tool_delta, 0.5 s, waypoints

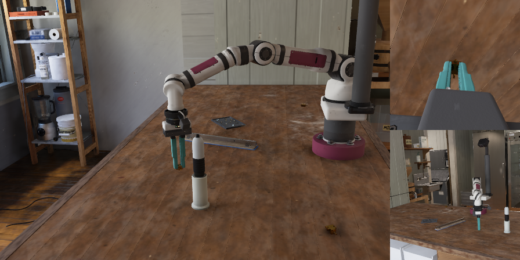R -69 476 1134, 0 100 0, 97 0 26, 11. Camera 516, -1 31 95, 100 4 0

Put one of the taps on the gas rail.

R591506474501498432496
